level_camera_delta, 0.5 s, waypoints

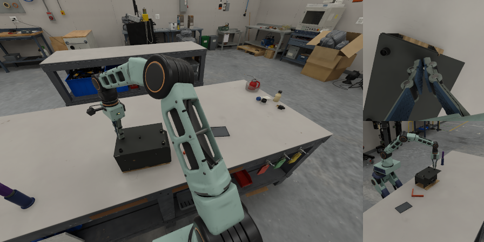R -316 504 487, -6 100 -6, -75 0 67, 5. Base. Camera 691, 0 65 76, 100 0 0

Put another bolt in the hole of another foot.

R498498501500500500495 B500500500
